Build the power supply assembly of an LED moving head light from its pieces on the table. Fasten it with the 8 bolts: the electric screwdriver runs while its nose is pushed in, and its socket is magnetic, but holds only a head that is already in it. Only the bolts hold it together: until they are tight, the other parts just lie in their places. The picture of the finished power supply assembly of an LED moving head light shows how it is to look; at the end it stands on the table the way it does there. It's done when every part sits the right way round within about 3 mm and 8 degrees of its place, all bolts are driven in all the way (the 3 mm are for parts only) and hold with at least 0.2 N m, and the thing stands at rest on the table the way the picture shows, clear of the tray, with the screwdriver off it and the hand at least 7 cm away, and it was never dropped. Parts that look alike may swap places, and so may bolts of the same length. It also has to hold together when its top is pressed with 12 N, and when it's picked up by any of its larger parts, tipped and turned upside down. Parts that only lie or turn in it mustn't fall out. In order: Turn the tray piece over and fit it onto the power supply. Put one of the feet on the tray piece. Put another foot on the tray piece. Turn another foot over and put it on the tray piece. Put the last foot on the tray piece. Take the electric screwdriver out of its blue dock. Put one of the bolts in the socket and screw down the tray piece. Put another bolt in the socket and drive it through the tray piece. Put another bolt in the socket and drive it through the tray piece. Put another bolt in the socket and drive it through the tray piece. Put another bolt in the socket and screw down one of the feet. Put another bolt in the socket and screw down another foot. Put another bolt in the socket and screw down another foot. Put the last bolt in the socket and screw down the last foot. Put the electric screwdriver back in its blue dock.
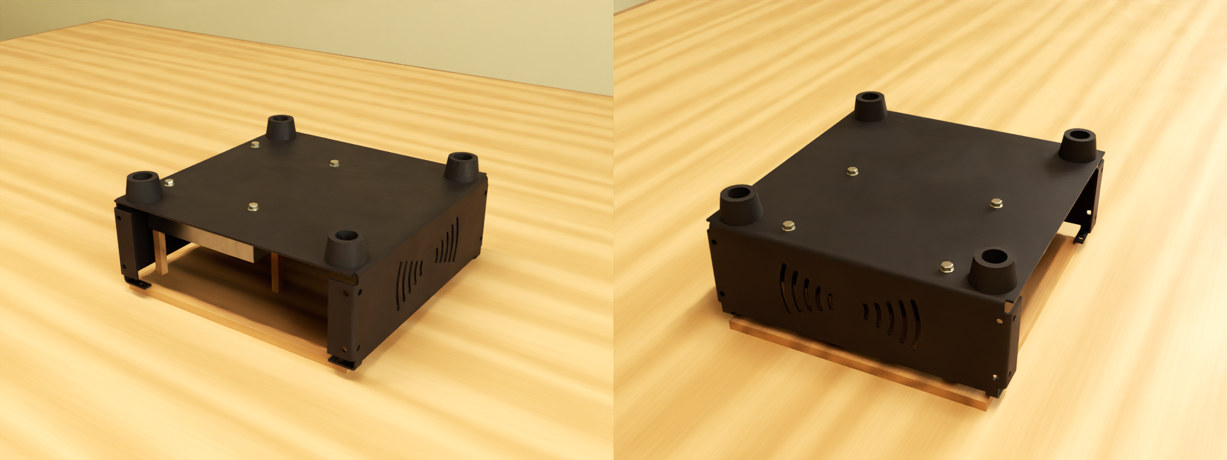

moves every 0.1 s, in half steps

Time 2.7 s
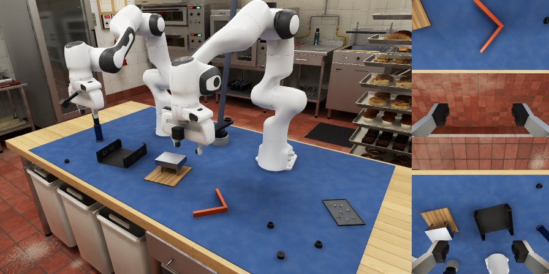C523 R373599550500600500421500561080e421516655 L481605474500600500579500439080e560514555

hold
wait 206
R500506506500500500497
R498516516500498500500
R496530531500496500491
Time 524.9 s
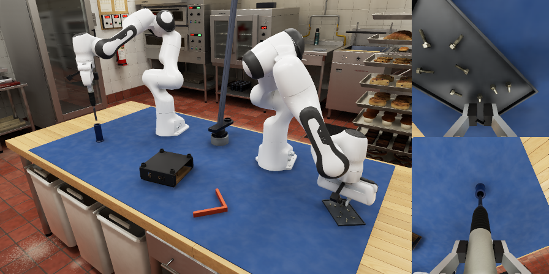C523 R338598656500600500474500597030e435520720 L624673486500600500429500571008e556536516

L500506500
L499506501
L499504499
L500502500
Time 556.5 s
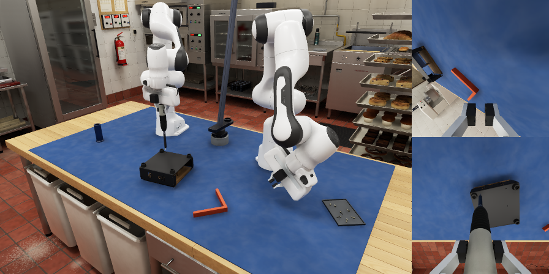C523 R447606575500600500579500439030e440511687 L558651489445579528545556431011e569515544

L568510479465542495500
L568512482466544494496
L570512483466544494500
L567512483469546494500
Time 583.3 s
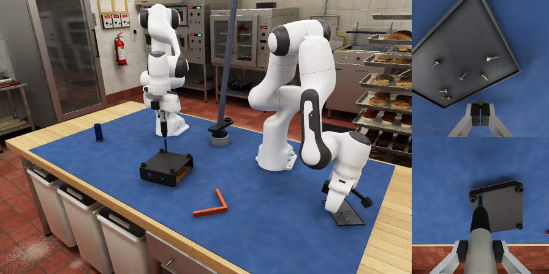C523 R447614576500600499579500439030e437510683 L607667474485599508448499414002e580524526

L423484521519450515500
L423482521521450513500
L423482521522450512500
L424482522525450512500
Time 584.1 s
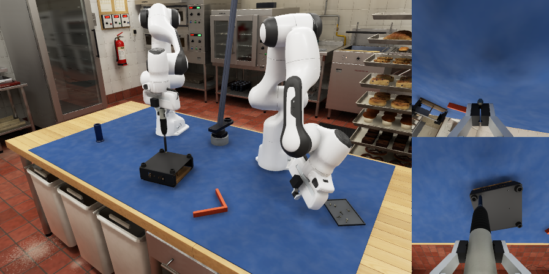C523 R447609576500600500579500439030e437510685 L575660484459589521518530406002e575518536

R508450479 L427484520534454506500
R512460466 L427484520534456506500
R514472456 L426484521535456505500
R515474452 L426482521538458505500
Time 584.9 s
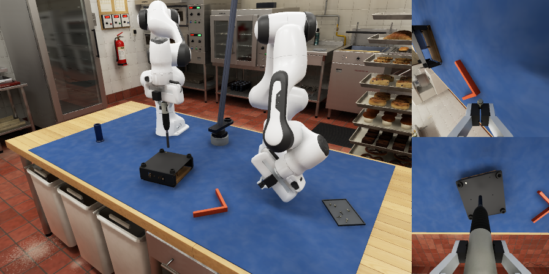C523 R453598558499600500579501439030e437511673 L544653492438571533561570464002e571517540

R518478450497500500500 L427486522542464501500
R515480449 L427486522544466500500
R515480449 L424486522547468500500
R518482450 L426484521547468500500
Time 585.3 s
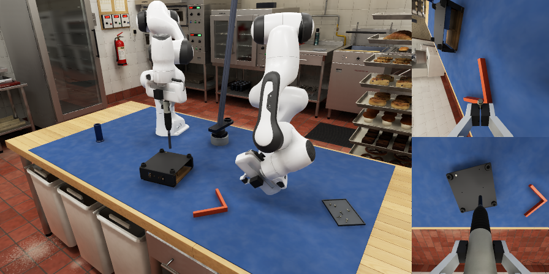C523 R456594547499600500579500439030e438512664 L528650497429559538566575505002e568517540

R520482448 L429482521548470498500
R518480450 L429482521548472498500
R518480450 L429484521550474497500
R520482448 L427484520550474497500
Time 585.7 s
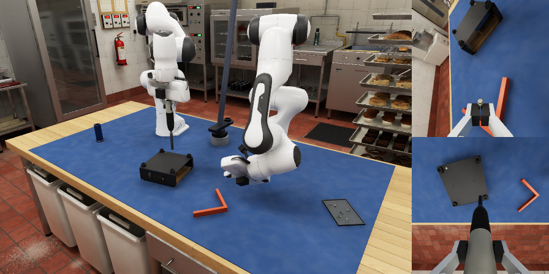C523 R460590536499600500579500438030e438515654 L513646501422547542562564545002e564518539

R521484450 L427484520551476496500
R518482452 L427484520552478497500
R517480451 L427484520552480497500
R518482450 L430482520554482496500
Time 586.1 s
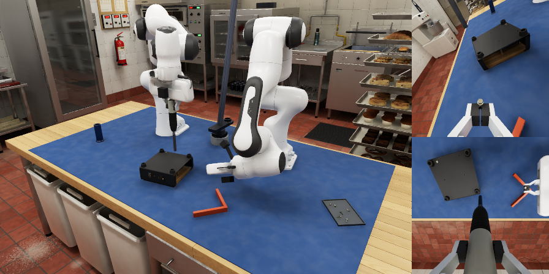C523 R464586526499600500579500439030e439520644 L497643505416533544554538575002e560520536

R524486452 L430482520554484496500
R531488454 L430482520552486494500
R538494458 L432484521545490495500
R542498466 L439490523534494498500
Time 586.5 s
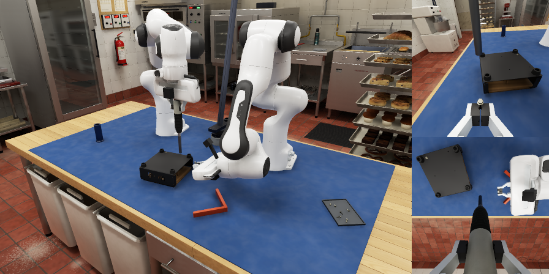C523 R471584517499600500579500439030e441526634 L483639510413519546548506588002e555522534

R539502474 L450494520521496499500
R532502481 L464498518
R517500489 L480498511
hold
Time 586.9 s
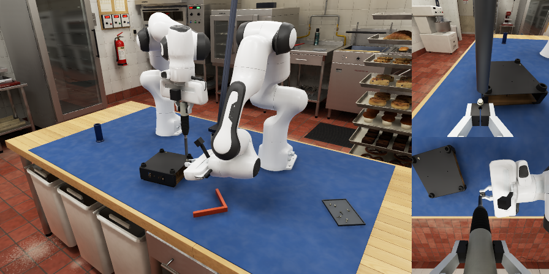C523 R477585513499600499579500438030e443530629 L476638513413517546547500588002e552523534

hold
hold
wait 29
R500504500
R501512499
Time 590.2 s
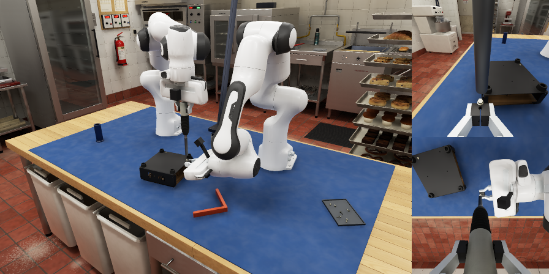C523 R477585513499600499579500439030e443530629 L476638513413517546547500588002e552523534

R500518497
R499518499
R499514499
R500512500
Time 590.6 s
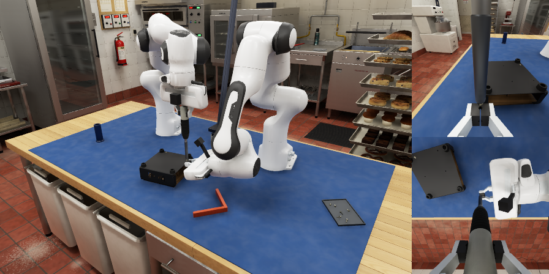C523 R477589513499600499579500439030e443531629 L476638513413517546547500588002e552523534

R500510500
R500508500
R500506500500510500500
R500504500500524500500
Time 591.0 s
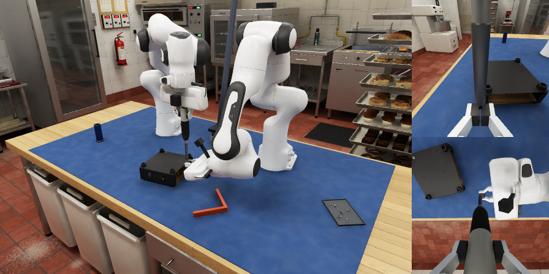C523 R477590513499600499577500437030e443531629 L476639513413517546547500588002e552523534

R501502499500534500500
R503502500500536500500
R503502503500536500500
R500502506500536500500
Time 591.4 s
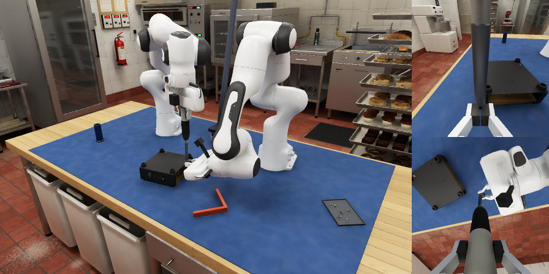C523 R477590513499600499558500419030e444531629 L476639513413517546547500588001e552523534

R497502503501534499500
R496500498501534499500
R497500494501536499500
R503500494500536500500
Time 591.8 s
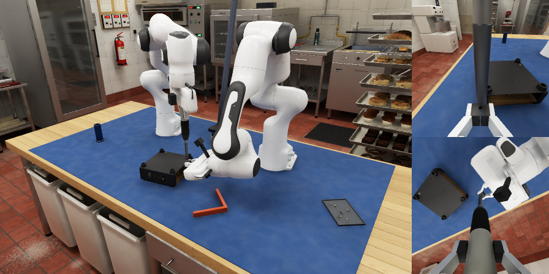C523 R476590513500600500535500406030e444531629 L476639513413517546547500588001e552523534

R506500497499534501500
R506500503499534501500
R501500504500534500500
R498500504500534500500
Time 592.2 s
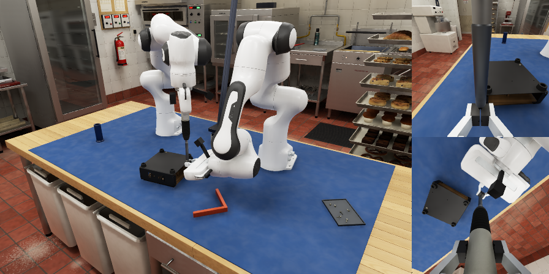C523 R477590513499600500509500400030e445531629 L476639513413517546547500588002e552523534

R497500503500534500500
R496500498500536500500
R497500497501536499500
R501500499500534500500
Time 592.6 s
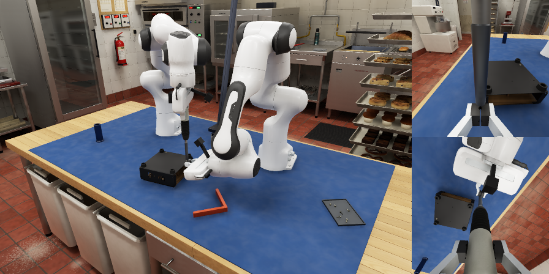C523 R477590513499600500482500402030e445531629 L476639513413517546547500588002e552523534

R504500502500544500500
R503500500500560500500
R499500499500572500500
R499500499500574500500
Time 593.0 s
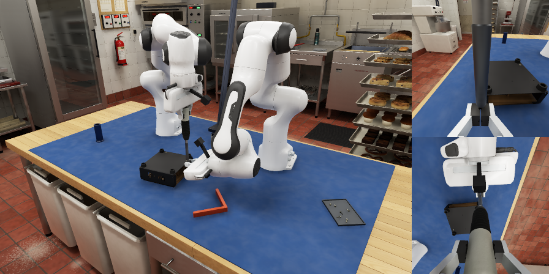C523 R477590513499600500443500418030e447531629 L476639513413517546547500588002e552523534

R501500501500554500500
R501500501500524500500
hold
hold
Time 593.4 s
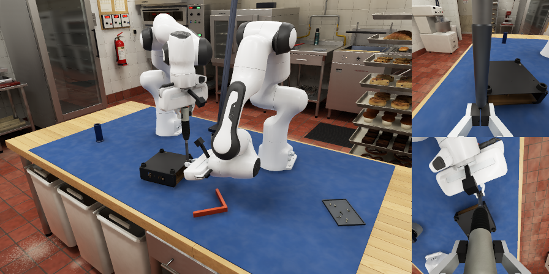C523 R477590513499600500425500434030e447531629 L476639513413517546547500588002e552523534

hold
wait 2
Re478502494
hold
R497500500500496500500
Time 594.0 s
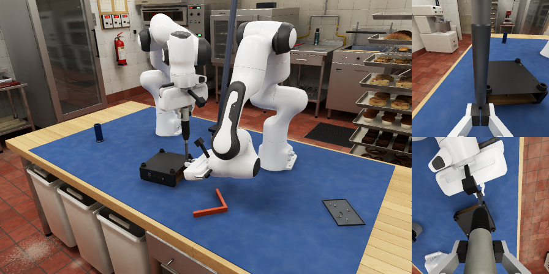C523 R477590513499600500425499434030e444531628 L476639513413517546547500588002e552523534

R501500501500472500500
R500500500500444500500
R500500500501428499500
R501500499501424499500
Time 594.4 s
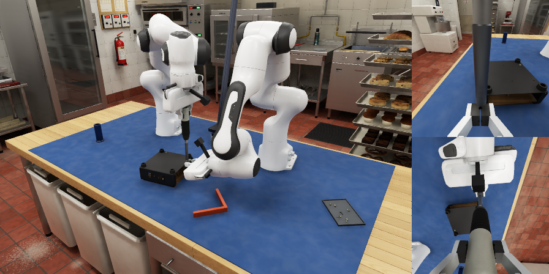C523 R477590513499600500453500412030e443531628 L476639513413517546547500588002e552523534

R500500500500424500500
R500502500500424500500
R500500500501426499500
R500500500501426499500
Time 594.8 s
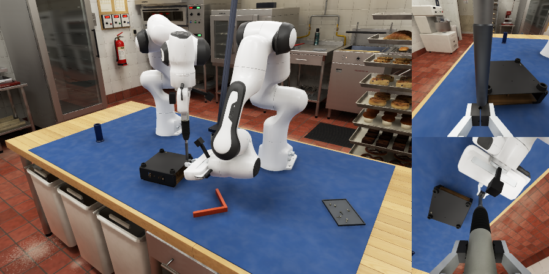C523 R477590513499600500508500400030e442531628 L476639513413517546547500588002e552523534

R500500500501436499500
R500500500500466500500
hold
R500500500500500500500
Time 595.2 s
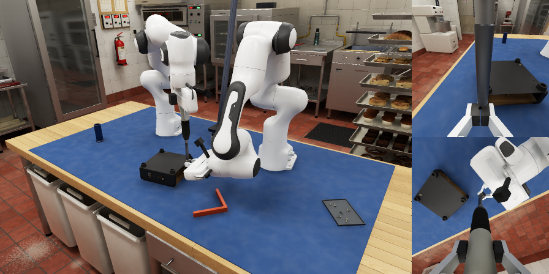C523 R477590513499600500536501407030e441531627 L476639513413517546547500588002e552523534

hold
hold
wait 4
R500496500500498500500
R500488500500496500500
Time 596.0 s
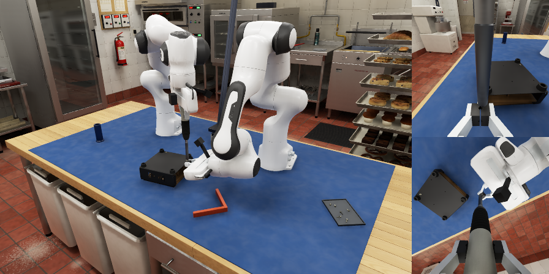C523 R477590513499600501538501407030e441531627 L476638513413517546547500588002e552523534

R500482500500490500500
R500484500500480500500
R501490501500472500500
R500492500500468500500
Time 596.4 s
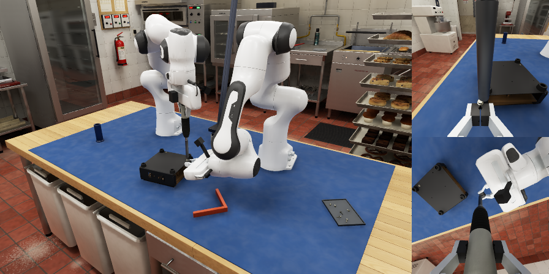C523 R477587513499600500552501415030e440531627 L476638513413517546547500588002e552523534

R497492500500466500500
R497490500499466499500
R501492501499470499500
R501490501500472500500
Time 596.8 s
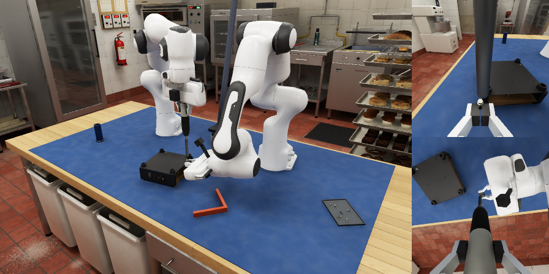C523 R477586513500600500571500430030e439531628 L476638513413517546547500588002e552523534

R499494501500478500500
R499494501500484500500
R500496500500490500500
hold
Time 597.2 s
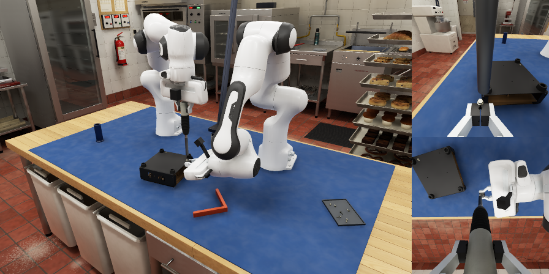C523 R477585513500600500578500438030e439531628 L476639513413517546547500588002e552523534

hold
hold
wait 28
R500502500
R499510499
